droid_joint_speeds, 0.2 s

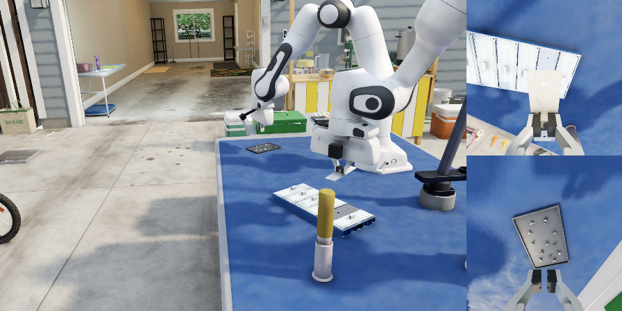R joints -18 19 -16 133 11 29 -58, 487 -660 865, 0 0 -100, 26 -97 0, 7. L joints 23 -6 23 154 4 32 -96, 347 65 927, 1 0 -100, -65 76 -1, 7. Camera 710 1048 1322, -5 -94 -33, -100 6 -3

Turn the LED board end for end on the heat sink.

[0.00, 0.00, 0.00, 0.00, 0.00, 0.00, 0.00, 0.89, -0.01, 0.36, -0.03, 0.04, -0.24, -0.40, -0.50, 0.92]
